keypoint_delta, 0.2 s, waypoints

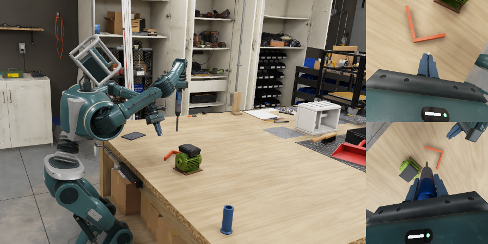R 1 444 1933, 0 100 0, -16 0 99, 35. L -100 675 2046, 36 87 -33, -67 -1 -74, 2. Base. Camera 795, 2 28 96, 100 -6 0

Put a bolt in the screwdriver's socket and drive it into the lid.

R500499500495500534506500465 L534502478513476467510476457 B500500500
